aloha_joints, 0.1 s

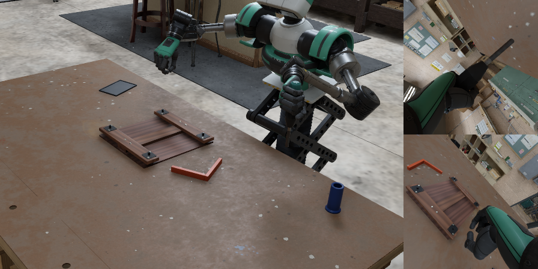R joints 85 52 -50 108 64 -84 32, 585 -183 938, 0 0 -100, 97 26 0, 0, tips 17 36 107, 18 58 108, 7 43 74, -10 40 66, -22 39 60. L joints 68 57 -31 100 2 -80 -38, 635 515 1061, 16 98 -9, -97 18 19, 0, tips 36 -65 101, 20 -36 70, 6 -34 70, -9 -30 67, -21 -29 66. Torso joints 142. Base. Camera 1825 1337 1714, -61 -64 -47, -74 67 5
[1.189, 0.991, -0.533, 1.746, 0.027, -1.403, -0.658, 0.00, 0.036, -0.065, 0.101, 0.020, -0.036, 0.070, 0.006, -0.034, 0.070, -0.009, -0.030, 0.067, -0.021, -0.029, 0.066, 1.475, 0.907, -0.881, 1.891, 1.114, -1.473, 0.556, 0.00, 0.017, 0.036, 0.107, 0.018, 0.058, 0.108, 0.007, 0.043, 0.074, -0.010, 0.040, 0.066, -0.022, 0.039, 0.060, 0.142, 0.000, 0.000, 0.000]

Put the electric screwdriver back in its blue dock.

[1.192, 0.989, -0.530, 1.748, 0.033, -1.410, -0.660, 0.00, 0.034, -0.070, 0.099, 0.022, -0.044, 0.053, 0.005, -0.045, 0.056, -0.011, -0.041, 0.052, -0.022, -0.041, 0.048, 1.473, 0.911, -0.879, 1.894, 1.116, -1.471, 0.556, 0.00, 0.017, 0.037, 0.106, 0.018, 0.057, 0.108, 0.006, 0.044, 0.073, -0.010, 0.040, 0.066, -0.021, 0.039, 0.060, 0.142, -0.014, 0.048, 0.002]
